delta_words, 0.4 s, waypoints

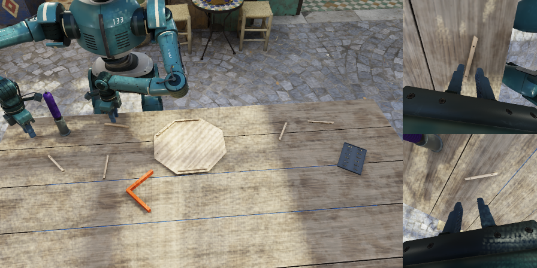R -651 881 797, 0 100 0, 78 0 -63, 30. L -391 1006 1000, 0 100 0, 16 0 99, 24. Base. Camera 1064, 0 75 67, 100 0 0

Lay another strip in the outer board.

R tipaway 0 L right 1 down 46 near 1 tipaway 0 B500500500
